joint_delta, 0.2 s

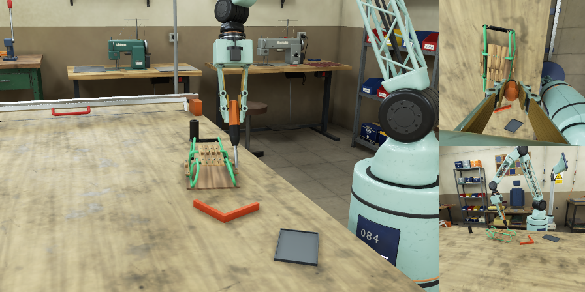R joints 79 20 122 15 49 34, 203 -503 203, 16 22 -96, -83 56 -1, 33. Torso joints 9. Base. Camera 1208 527 547, -64 -70 -30, -74 67 1

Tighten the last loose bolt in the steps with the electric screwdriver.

R501501501504499496468 B500500500
